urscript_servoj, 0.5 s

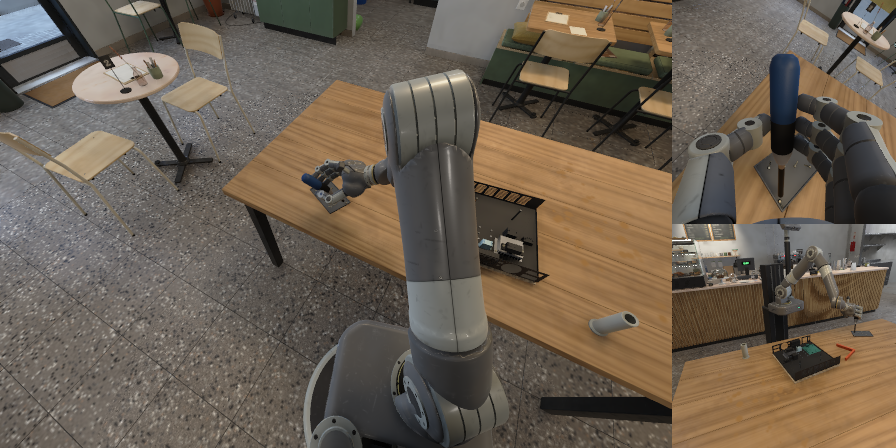R joints -29 39 -21 111 72 78 -95, 576 340 144, 8 85 -52, 95 10 31, 26, tips 0 -26 176, 30 22 177, 0 22 178, -30 23 178. Torso joints 690. Base. Head 12 56. Camera 10 172 787, 55 12 -83, 21 -98 0
servoj([-0.5099, 0.6800, -0.3651, 1.9452, 1.2543, 1.3538, -1.6665])
rq_move(212)
set_thumb([0.000, -0.026, 0.176])
set_index([0.030, 0.022, 0.177])
set_middle([0.000, 0.022, 0.178])
set_ring([-0.030, 0.023, 0.178])
set_torso([0.690])
set_base([0.000, 0.000, 0.0000])
set_head([0.2093, 0.9771])

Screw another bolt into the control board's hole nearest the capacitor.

servoj([-0.9040, 0.6387, -0.4790, 2.0001, 1.3895, 0.7320, -1.5068])
rq_move(237)
set_thumb([0.000, -0.003, 0.167])
set_index([0.030, 0.011, 0.174])
set_middle([0.000, 0.008, 0.172])
set_ring([-0.030, 0.010, 0.174])
set_base([0.000, 0.000, -0.0001])
